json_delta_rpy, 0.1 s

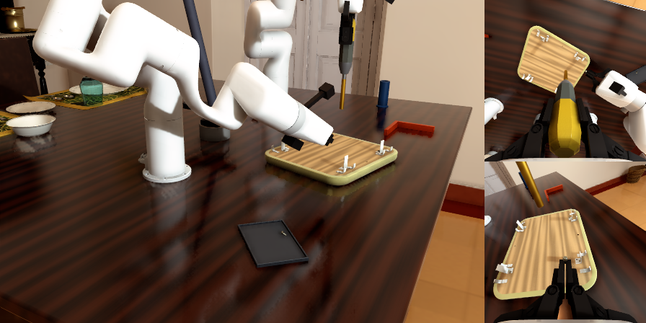R 432 -192 121, 23 84 -48, 92 -35 -18, 2. L 438 -87 354, 0 1 -100, 19 -98 -1, 31. Camera 766 -1201 454, -45 82 -35, 88 48 0

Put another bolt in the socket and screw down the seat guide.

{"right": {"position": {"x": 0.9, "y": 18.3, "z": 2.8}, "rotation": {"roll": 2.6, "pitch": -3.5, "yaw": 1.0}, "grip": 0.00}, "left": {"position": {"x": 0.0, "y": -0.4, "z": 0.4}, "rotation": {"roll": -0.2, "pitch": 0.2, "yaw": 0.9}, "grip": 0.00}}
